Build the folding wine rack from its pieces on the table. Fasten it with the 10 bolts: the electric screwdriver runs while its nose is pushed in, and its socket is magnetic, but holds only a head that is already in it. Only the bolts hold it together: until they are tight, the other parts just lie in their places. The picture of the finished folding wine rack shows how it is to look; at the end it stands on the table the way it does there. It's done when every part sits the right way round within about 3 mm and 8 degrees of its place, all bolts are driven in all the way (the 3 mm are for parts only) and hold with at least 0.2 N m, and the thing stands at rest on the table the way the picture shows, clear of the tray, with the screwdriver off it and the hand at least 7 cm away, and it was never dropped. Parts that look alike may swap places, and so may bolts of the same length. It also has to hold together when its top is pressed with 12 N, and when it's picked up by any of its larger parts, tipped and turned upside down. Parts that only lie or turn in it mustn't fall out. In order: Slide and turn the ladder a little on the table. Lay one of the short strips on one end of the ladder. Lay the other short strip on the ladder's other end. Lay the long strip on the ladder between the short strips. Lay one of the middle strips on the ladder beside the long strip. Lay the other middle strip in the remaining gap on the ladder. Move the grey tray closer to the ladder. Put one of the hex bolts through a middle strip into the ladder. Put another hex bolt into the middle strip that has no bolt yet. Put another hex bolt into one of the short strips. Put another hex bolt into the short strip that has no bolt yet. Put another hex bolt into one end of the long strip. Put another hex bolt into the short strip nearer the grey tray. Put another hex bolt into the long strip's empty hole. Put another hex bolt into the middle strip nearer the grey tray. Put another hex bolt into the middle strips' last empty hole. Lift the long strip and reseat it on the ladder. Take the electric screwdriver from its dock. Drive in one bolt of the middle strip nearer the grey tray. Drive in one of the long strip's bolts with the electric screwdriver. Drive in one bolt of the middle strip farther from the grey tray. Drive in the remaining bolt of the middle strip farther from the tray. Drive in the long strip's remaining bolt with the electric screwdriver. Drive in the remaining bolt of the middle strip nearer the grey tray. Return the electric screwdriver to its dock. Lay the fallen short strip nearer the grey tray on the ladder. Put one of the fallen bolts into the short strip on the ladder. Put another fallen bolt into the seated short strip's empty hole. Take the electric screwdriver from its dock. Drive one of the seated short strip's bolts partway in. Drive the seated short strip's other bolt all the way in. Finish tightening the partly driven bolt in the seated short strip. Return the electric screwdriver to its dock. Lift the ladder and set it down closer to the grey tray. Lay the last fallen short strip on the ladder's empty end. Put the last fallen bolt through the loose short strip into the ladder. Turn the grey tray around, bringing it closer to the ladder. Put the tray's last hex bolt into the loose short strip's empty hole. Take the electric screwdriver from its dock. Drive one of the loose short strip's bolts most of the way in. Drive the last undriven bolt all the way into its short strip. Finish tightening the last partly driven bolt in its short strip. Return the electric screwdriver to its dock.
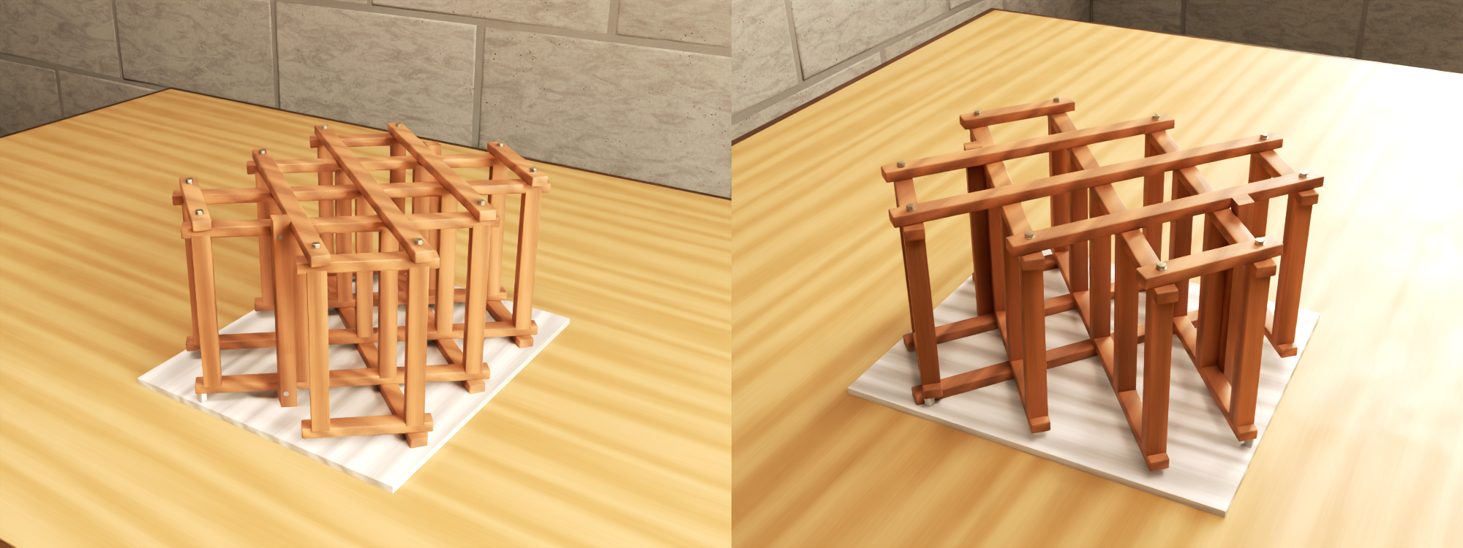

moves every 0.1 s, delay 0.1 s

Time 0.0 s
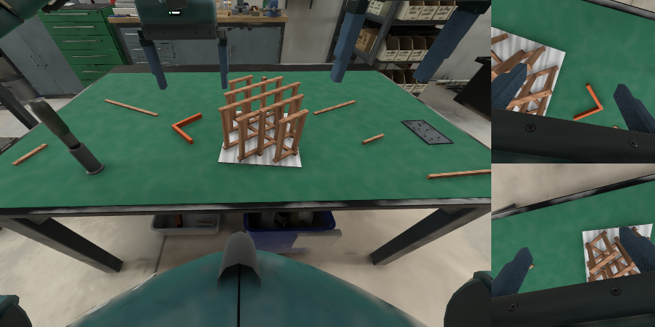C547 R546525315498600499400498498110e604504284 L473537339500600502400500498110e414510301 E499546

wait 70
R500496500 L500496500
R500489500e500489500 L500489500e500489500
R500482500e501480500 L500481500e499480500
R500476500e501474500 L500476500e499474500
R500473500e501472500 L500473500e499472500
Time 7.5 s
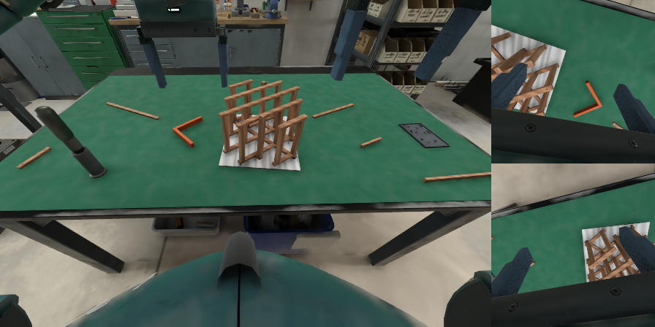C547 R546524315498600499400498498110e604505284 L473536339500600502400500498110e414511301 E499546

R500468500e501468501 L500469500e499468501
R500467500e501466501 L500467500e499467502
R500468500e502466502 L500468500e498467503
R500471500e504467504 L500470500e497468504
R500475500e505471505 L500475500e496472505
